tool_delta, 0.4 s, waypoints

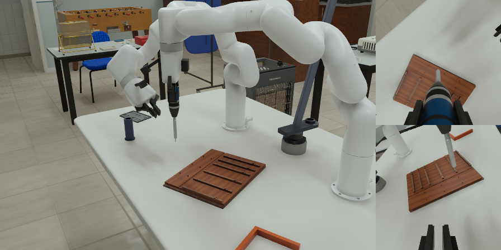R -147 500 1351, 63 58 -51, -76 32 -57, 10. L -60 377 1188, 0 100 2, 14 -2 99, 37. Camera 688, -1 39 92, 100 3 0

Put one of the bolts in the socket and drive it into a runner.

R465472433495480532500 L483465511500499441490
